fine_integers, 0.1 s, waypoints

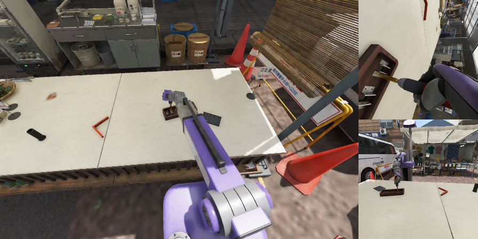R 774 164 905, 67 -30 -68, 30 95 -12, 2, tips 12 39 119, 20 61 122, 5 52 119, -12 55 120, -27 57 107. Base. Head -5 54. Camera 28 165 1653, 59 -5 -81, -9 -100 0
77367,16369,90521,2977,23221,-2927,206,1215,3925,11864,1990,6059,12228,454,5202,11926,-1246,5480,11964,-2735,5684,10748,0,0,0,-877,9425

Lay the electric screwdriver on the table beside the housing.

77263,16426,90361,3013,23347,-2870,58,1765,5776,11015,1990,4459,11728,453,5190,11923,-1247,5473,11965,-2707,5676,10769,-5,-80,-1,-882,9417
